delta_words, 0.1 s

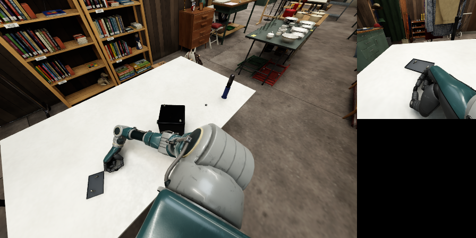R -349 710 182, 29 74 -60, -87 -7 -49, 5, tips 18 31 107, 18 58 108, 7 44 70, -10 40 63, -21 39 56. Base. Head -64 52. Camera 714, 0 79 61, 100 0 0

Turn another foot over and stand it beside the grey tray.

R down 1 away 1 tipaway 0 close 2t500501499i500497499m500500500r500500500l500500501
